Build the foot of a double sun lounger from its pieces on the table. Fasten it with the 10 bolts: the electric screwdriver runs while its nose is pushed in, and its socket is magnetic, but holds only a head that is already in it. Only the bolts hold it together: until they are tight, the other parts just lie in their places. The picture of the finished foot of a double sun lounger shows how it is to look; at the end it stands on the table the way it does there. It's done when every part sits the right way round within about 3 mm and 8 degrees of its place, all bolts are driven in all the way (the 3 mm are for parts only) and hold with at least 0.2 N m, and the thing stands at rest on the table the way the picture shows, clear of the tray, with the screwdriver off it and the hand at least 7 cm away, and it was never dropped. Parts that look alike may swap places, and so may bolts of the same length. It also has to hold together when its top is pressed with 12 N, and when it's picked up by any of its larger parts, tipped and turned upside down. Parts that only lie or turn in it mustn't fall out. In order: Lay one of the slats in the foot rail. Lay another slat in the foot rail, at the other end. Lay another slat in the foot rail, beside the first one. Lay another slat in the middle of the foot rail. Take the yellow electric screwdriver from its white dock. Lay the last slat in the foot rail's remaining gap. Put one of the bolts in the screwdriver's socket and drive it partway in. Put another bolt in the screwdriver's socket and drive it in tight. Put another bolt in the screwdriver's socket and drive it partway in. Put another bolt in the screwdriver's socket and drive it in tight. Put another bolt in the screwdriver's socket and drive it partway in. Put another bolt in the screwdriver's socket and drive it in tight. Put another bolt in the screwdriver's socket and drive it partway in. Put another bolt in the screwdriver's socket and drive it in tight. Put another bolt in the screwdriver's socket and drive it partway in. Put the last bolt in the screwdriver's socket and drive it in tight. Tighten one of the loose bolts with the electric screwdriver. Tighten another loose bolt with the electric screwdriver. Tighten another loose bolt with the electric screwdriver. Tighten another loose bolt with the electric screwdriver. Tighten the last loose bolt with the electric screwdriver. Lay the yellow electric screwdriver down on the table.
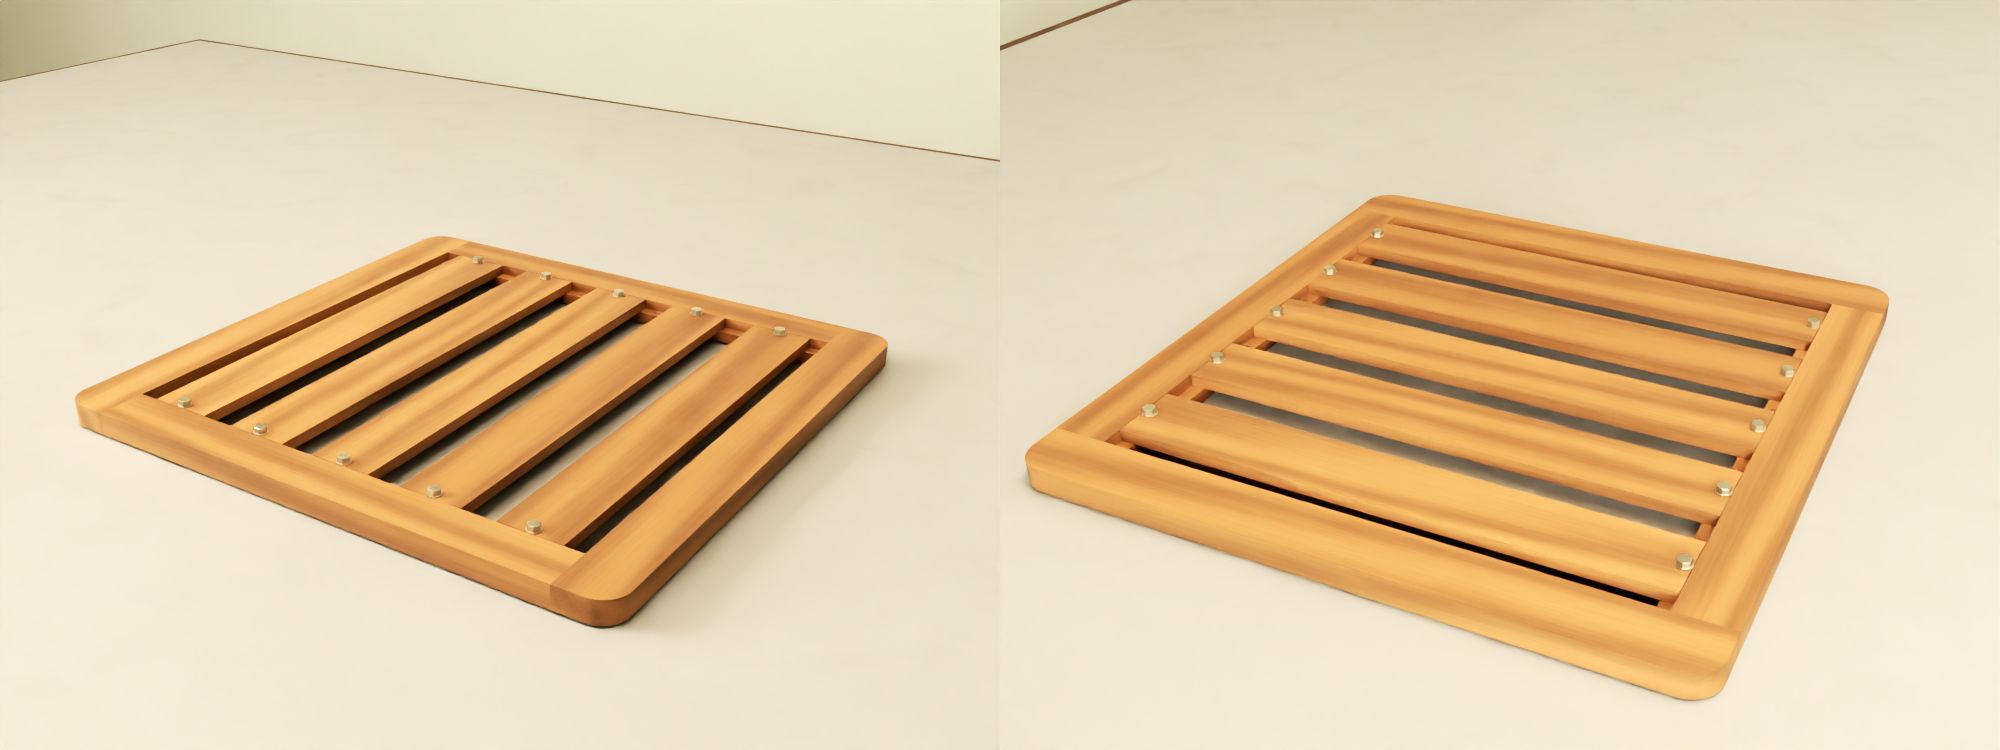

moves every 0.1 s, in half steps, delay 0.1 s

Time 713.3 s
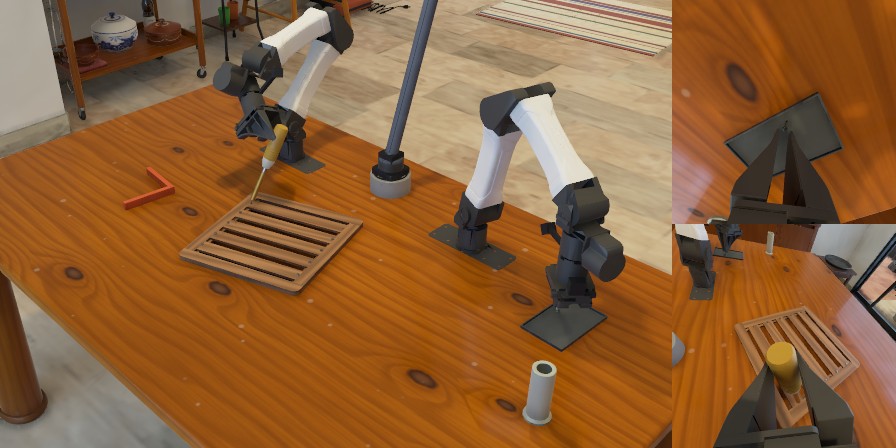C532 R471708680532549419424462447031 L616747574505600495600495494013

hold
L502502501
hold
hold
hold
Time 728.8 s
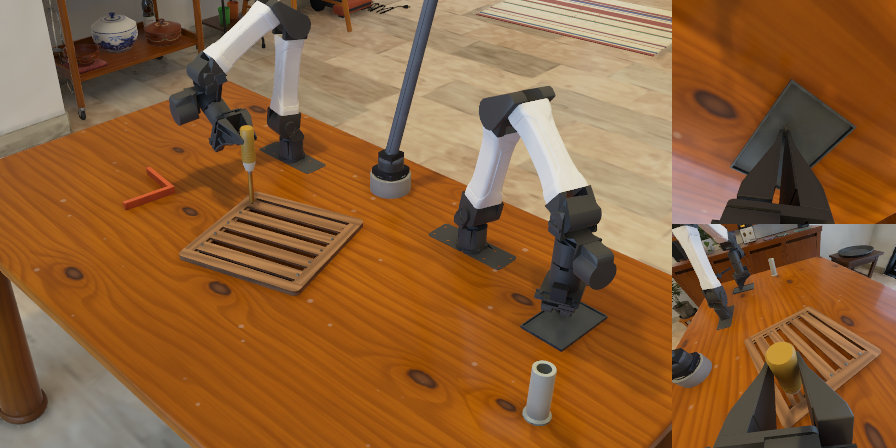C532 R454708677552541426418501443031 L618751572505600494588493452010

L500502500500500500500
hold
hold
R499542510 L498500499
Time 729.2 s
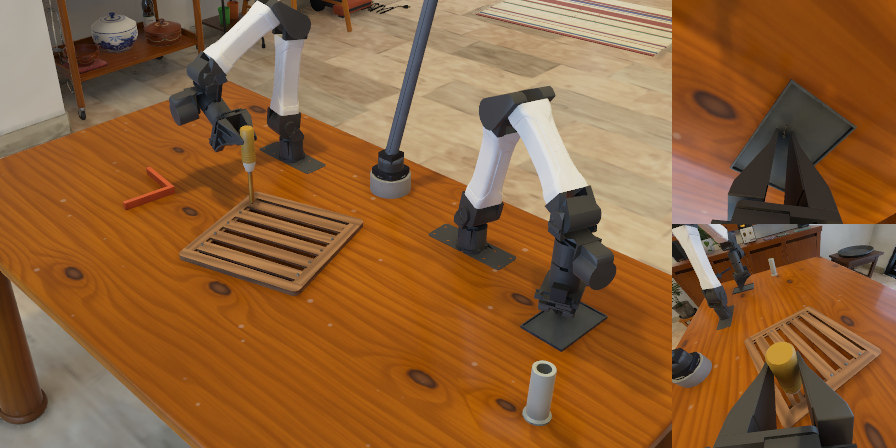C532 R454708677552541426418501443031 L618751572505600494588493452016

L498498499
R499542510 L500488500
R498542511 L499480502500494500500
R499542510 L496478507499478502500
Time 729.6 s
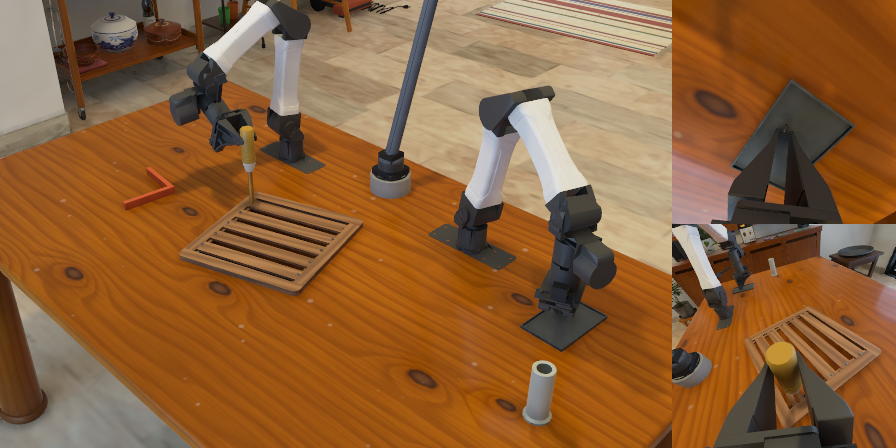C532 R454709677552541425418502443031 L618749572505600494588493453016

L494482516499458502500
L492488522497438503500
L489496525495422503500
R499534510519498509500 L487500524495414503500
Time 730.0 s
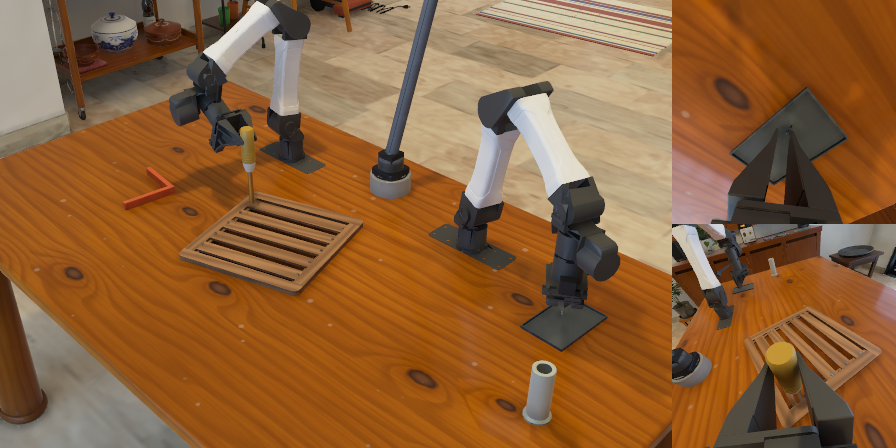C532 R454709677552541426418502443031 L617747574505600494598494480016

R501526508515498508500 L483500520496414505500
R500516506510498504500 L483500514495414503500
R500506503506500502500 L484500510495412503500
R500498500503500500500 L486500507495412503500
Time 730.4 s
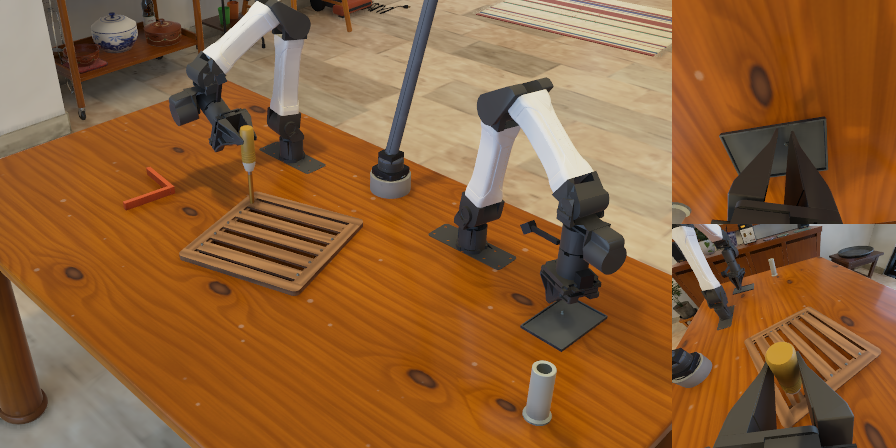C532 R454708677553540425418502443031 L614747578506600494594497535016

R501494498500500500500 L490498502495410503500
R501494498 L494498498495412503500
L498500496495412503500
L501500493495414503500
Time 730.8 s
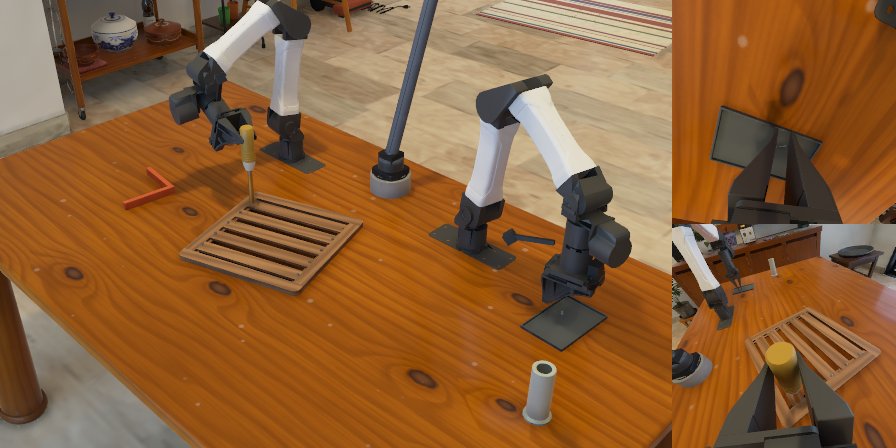C532 R455707677553541425418501443031 L612747578506600495554501584016

L504500493495412503500
L508500491495412503500
L512500489495412503500
L515498489495414503500
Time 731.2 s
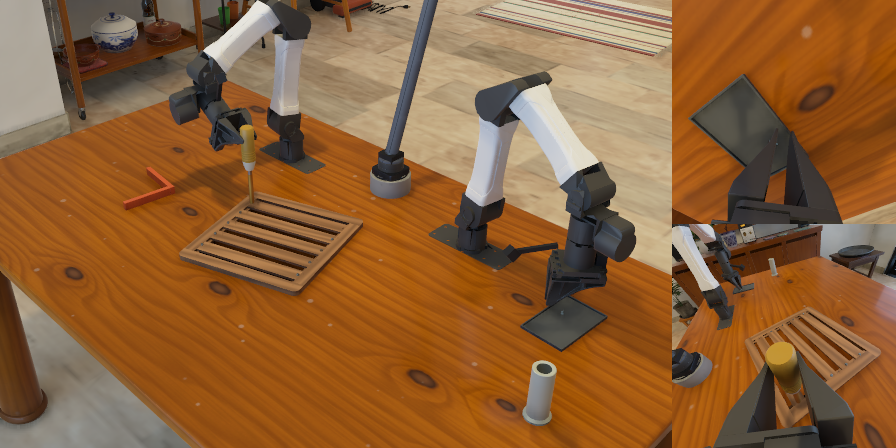C532 R455707677553541425418501443031 L613747577506600495500505600016

L519498490495412503500
L524498491493412502500
L525498493493414502500
L524498494495426503500
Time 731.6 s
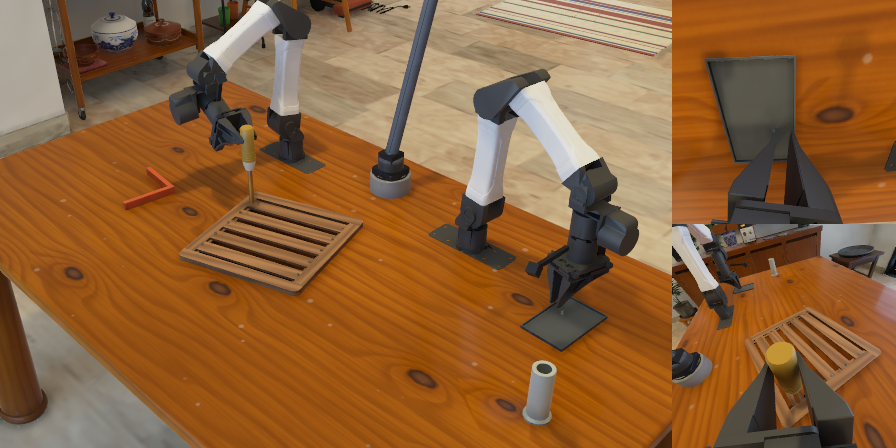C532 R455707677553541425418501443031 L616747575507600495447508584016

L521498497496444502500
L513498501497466500500
hold
hold
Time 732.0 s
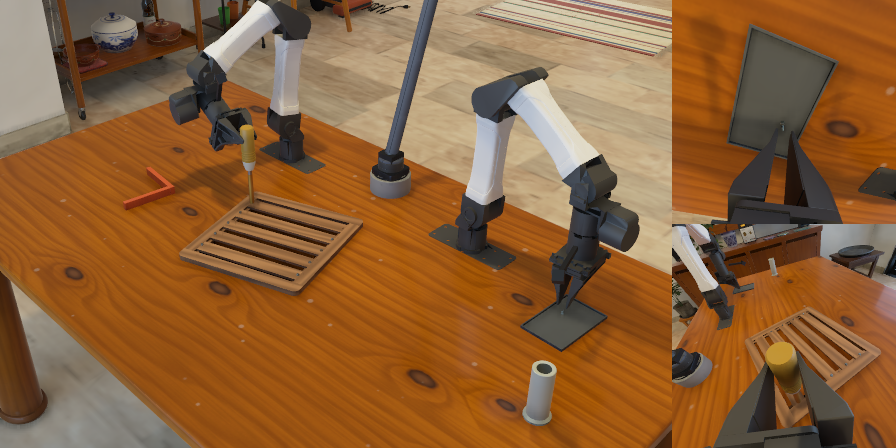C532 R455707677553541425418501443031 L619746575507600495427508567016

hold
hold
hold
hold
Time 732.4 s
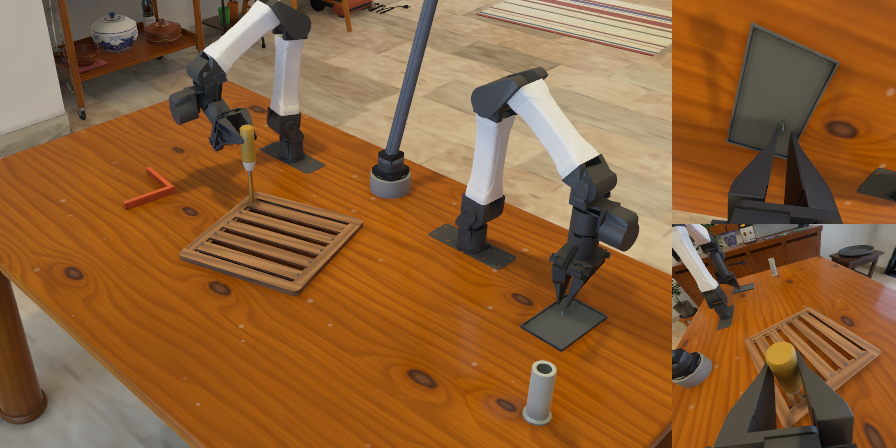C532 R455707677553541425418501443031 L619746575507600495427508567016

hold
hold
hold
hold
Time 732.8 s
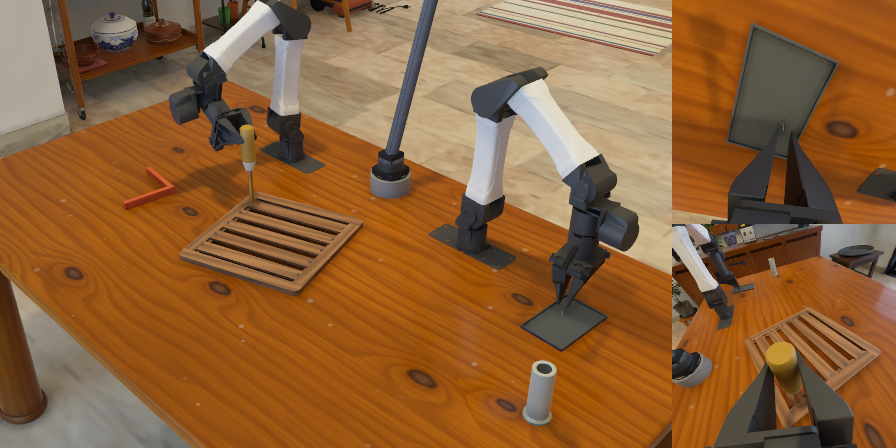C532 R455707677553541425418501443031 L619746575507600495427508567016

hold
hold
hold
hold
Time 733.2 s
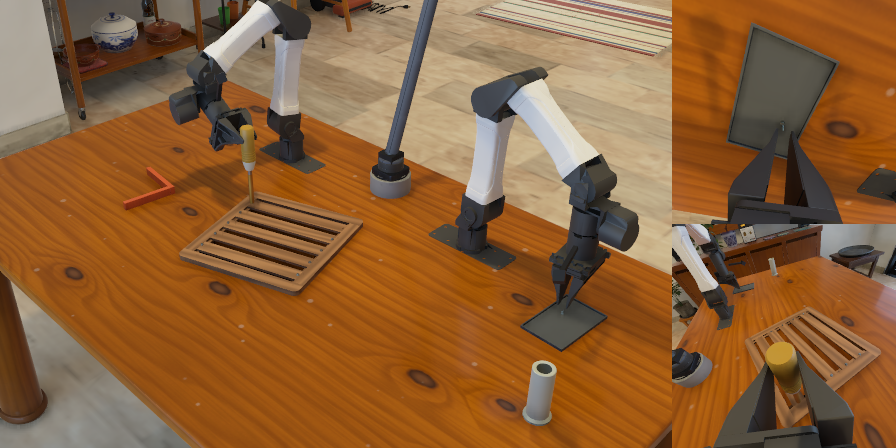C532 R455707677553541425418501443031 L619746575507600495427508567016

hold
hold
hold
hold
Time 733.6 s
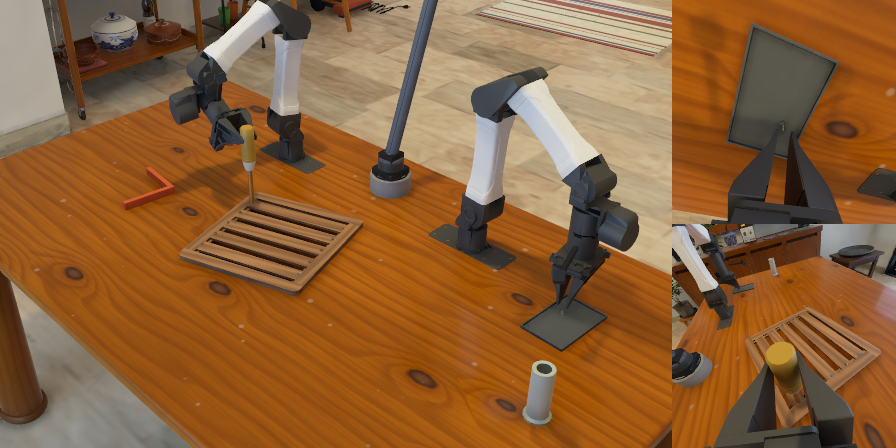C532 R455707677553541425418501443031 L619746575507600495427508567016

hold
hold
hold
hold
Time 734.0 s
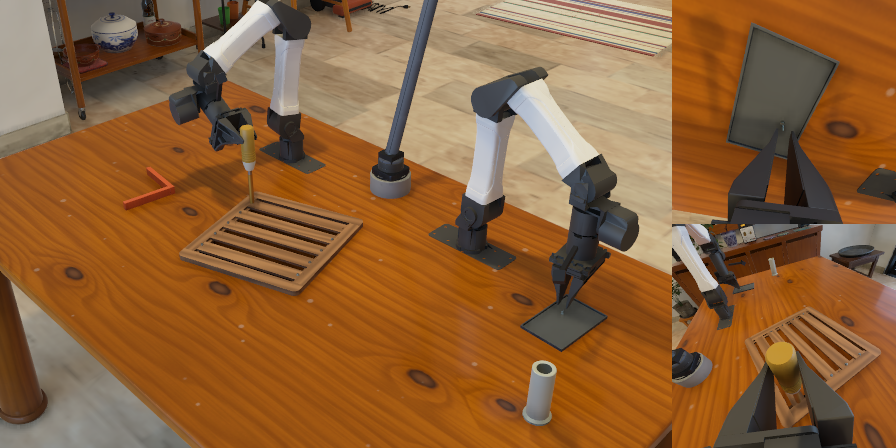C532 R455707677553541425418501443031 L619746575507600495427508567016

hold
hold
hold
hold
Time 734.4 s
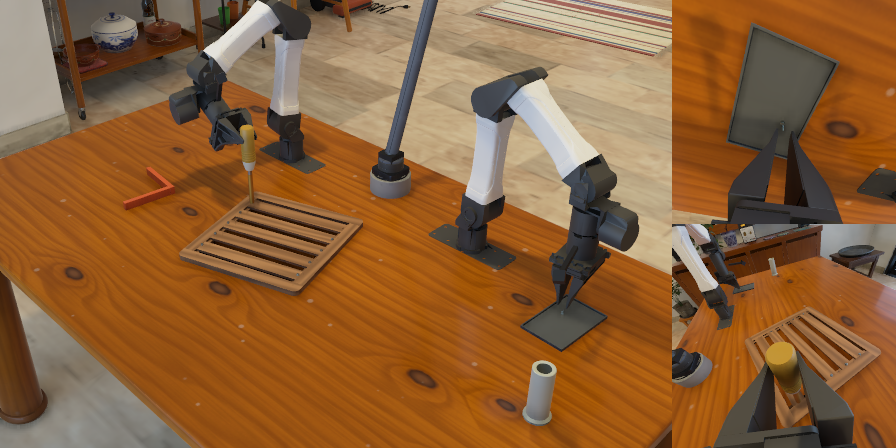C532 R455707677553541425418501443031 L619746575507600495427508567016

hold
hold
hold
hold
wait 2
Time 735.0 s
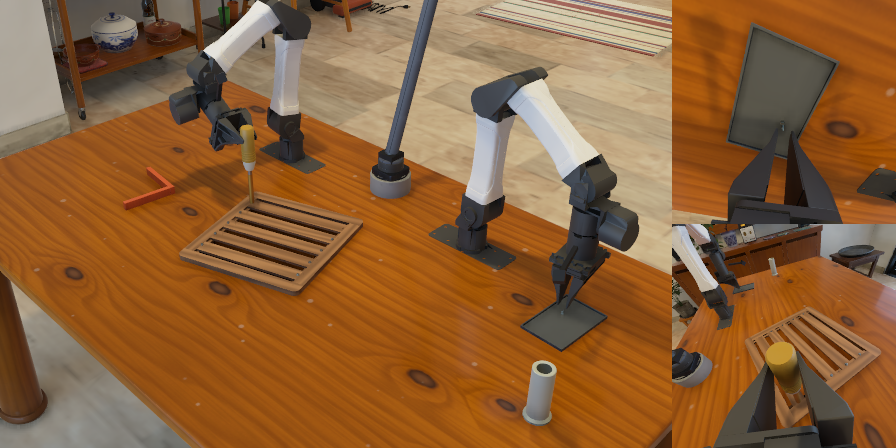C532 R455707677553541425418501443031 L619746575507600495427508567016

hold
hold
hold
hold
hold
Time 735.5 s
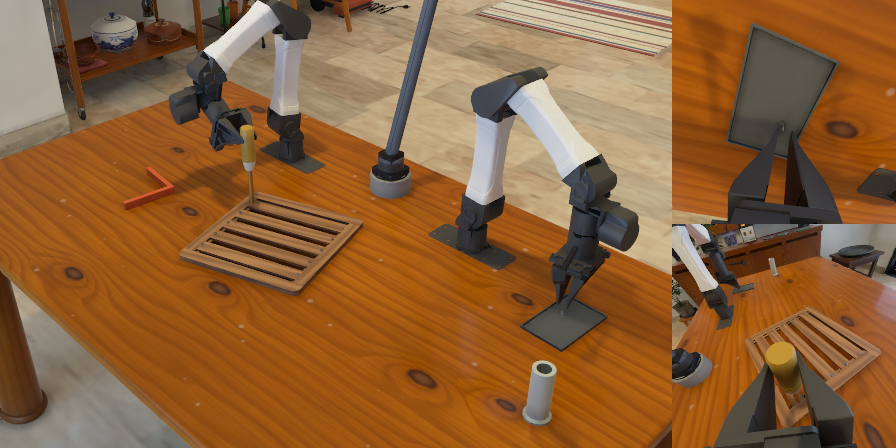C532 R455707677553541425418501443031 L619746575507600495427508567016

hold
hold
hold
hold
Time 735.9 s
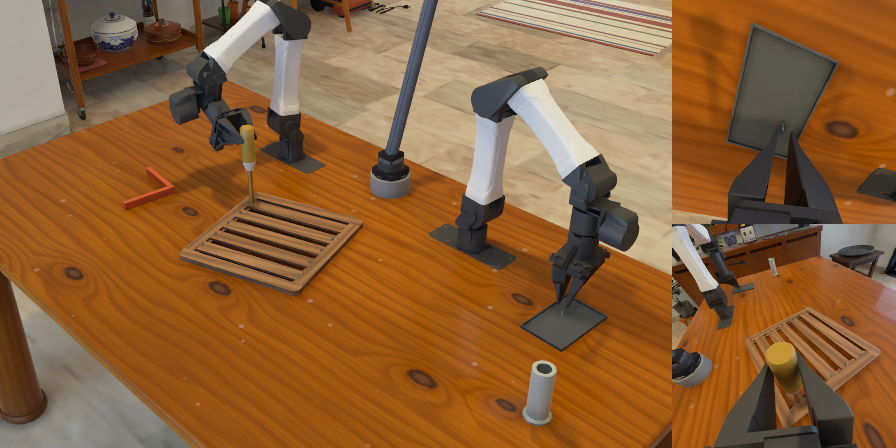C532 R455707677553541425418501443031 L619746575507600495427508567016

hold
hold
hold
hold
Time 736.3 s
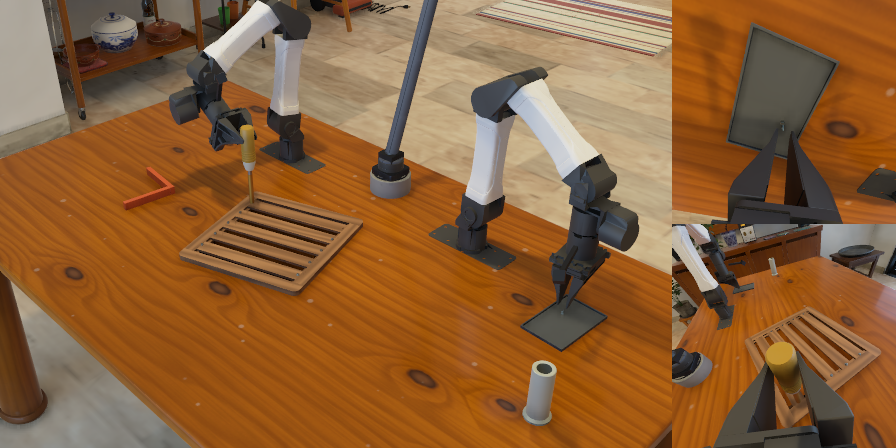C532 R455707677553541425418501443031 L619746575507600495427508567016

hold
hold
hold
hold
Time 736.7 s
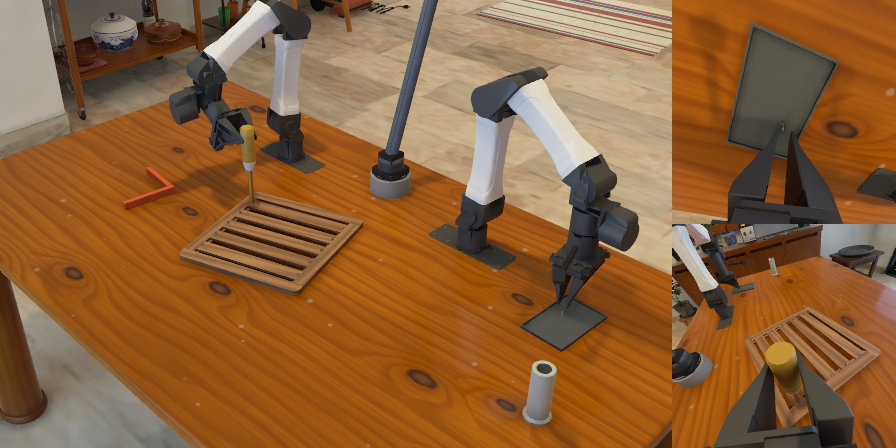C532 R455707677553541425418501443031 L619746575507600495427508567016

hold
hold
hold
hold
hold
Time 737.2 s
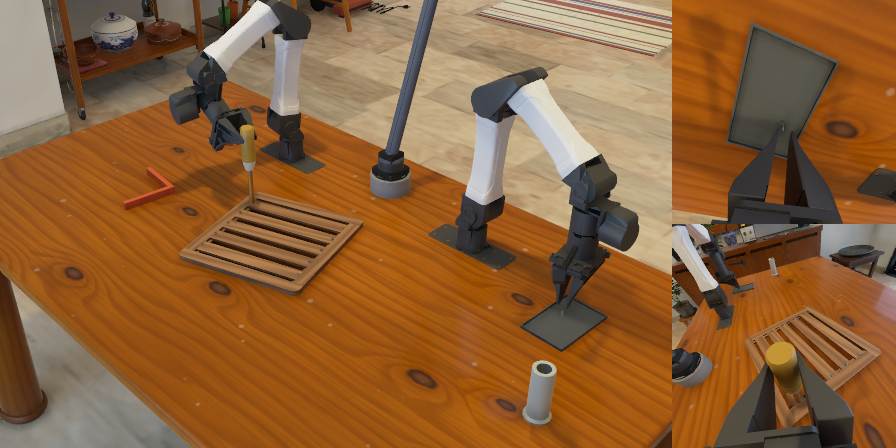C532 R455707677553541425418501443031 L619746575507600495427508567016

hold
hold
hold
hold
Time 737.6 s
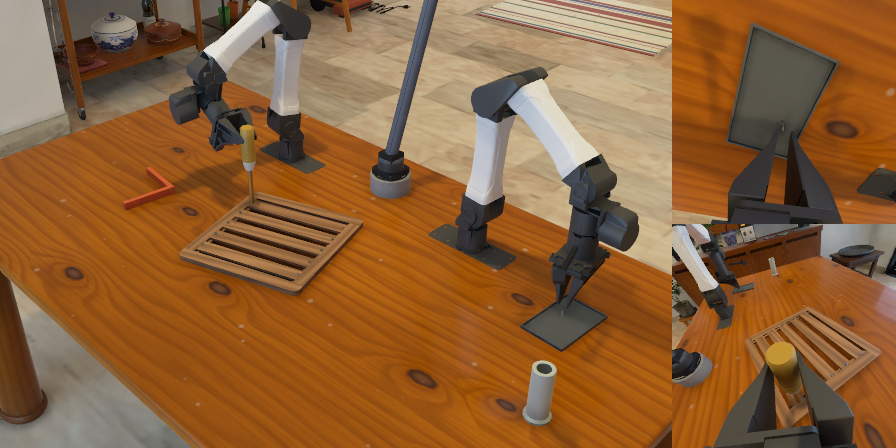C532 R455707677553541425418501443031 L619746575507600495427508567016

hold
hold
hold
hold
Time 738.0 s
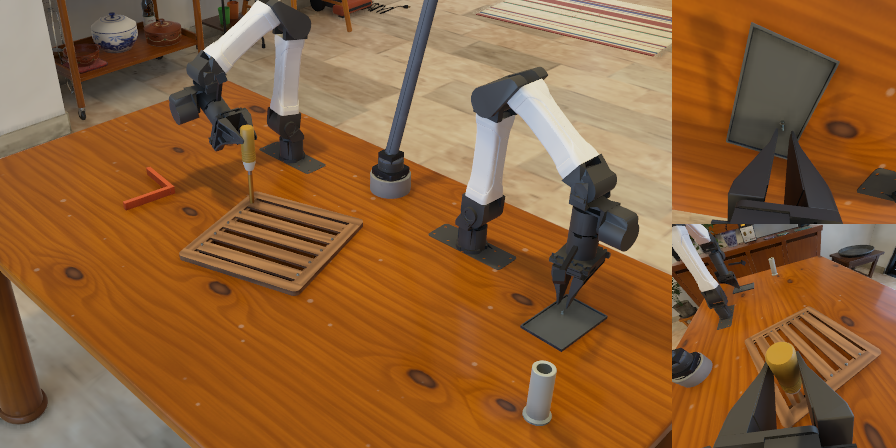C532 R455707677553541425418501443031 L619746575507600495427508567016

hold
hold
hold
hold
hold
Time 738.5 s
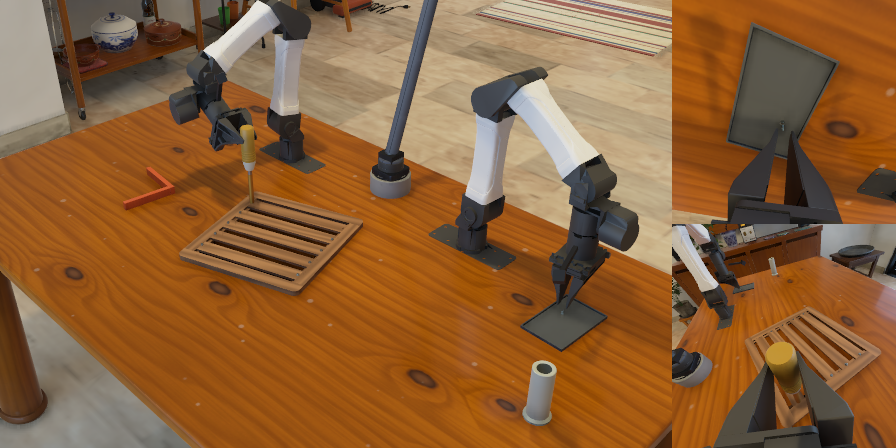C532 R455707677553541425418501443031 L619746575507600495427508567016

hold
hold
R504498501499502502500 L504506498
R510500501498502506500 L504514498500500500500
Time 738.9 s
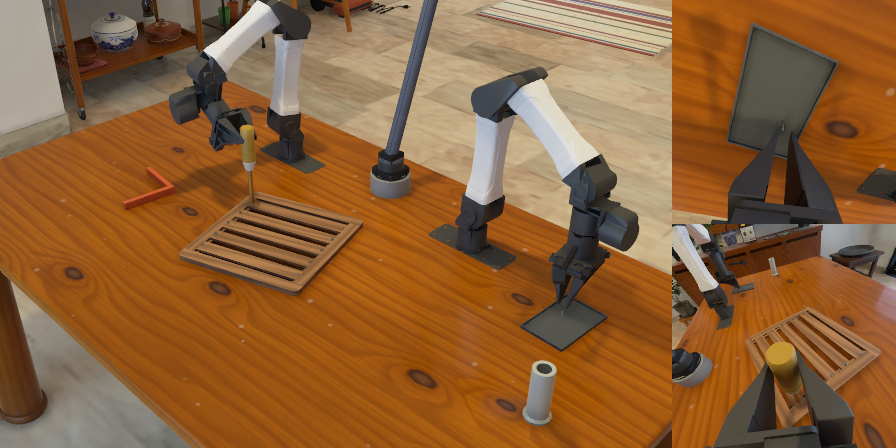C532 R455707677552541425418501443031 L619747575507600495427509567016

R524504505494502516500 L503520500
R537506509493502526500 L503520503
R549510511491502535500 L504516501
R555512510491502537500 L503512500500500500484
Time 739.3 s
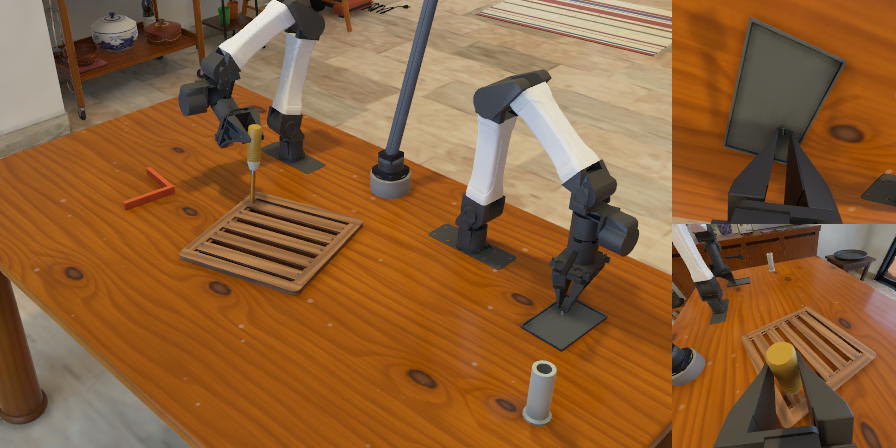C532 R461708678545545423418486444031 L619750575507600495426508567016

R554512508490502539500
R550510507490502536500
R540504506488502529500
R529494504487500524500
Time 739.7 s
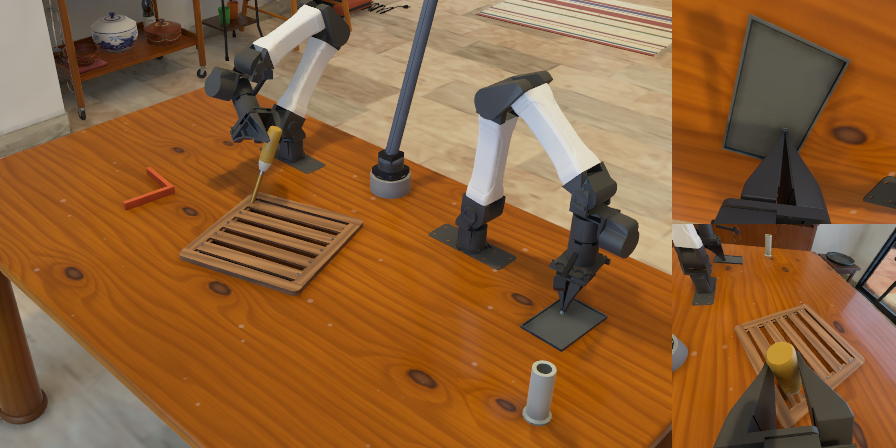C532 R469710679534550420422468447031 L619750575507600495426508567002

R521482500
R514470499492496506500
R520454496493488502500
R529438491493478502500
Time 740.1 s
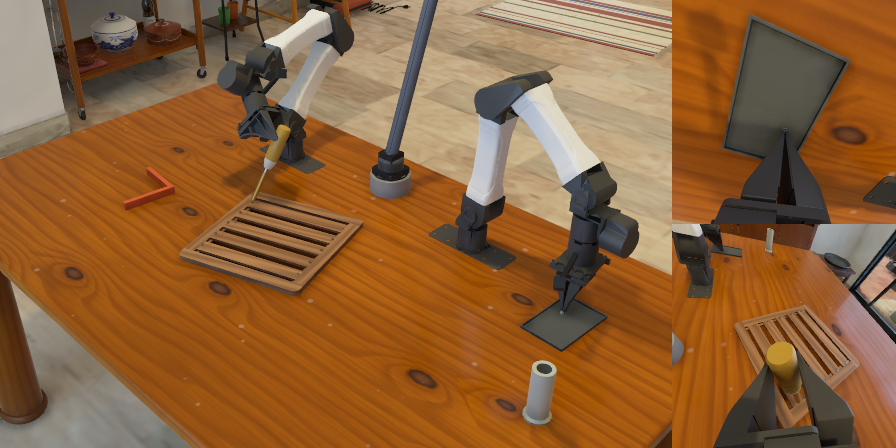C532 R473707680531550419425461447031 L619750575507600495426508567001

R546426481490458499500
R560422470490438496500
R572426460487424494500
R580430451485418490500
